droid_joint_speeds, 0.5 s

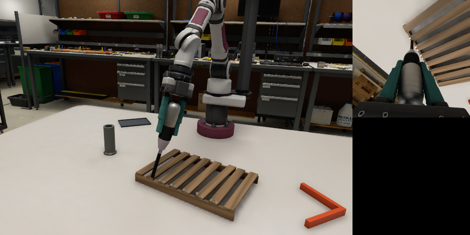R joints 6 29 95 -18 43 -48, 498 -70 178, 32 -11 -94, -55 79 -28, 36. Camera 1126 136 428, -91 -27 -31, -29 96 3

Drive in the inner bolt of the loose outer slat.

[-0.03, -0.04, 0.02, -0.07, 0.00, 0.07, 0.68]
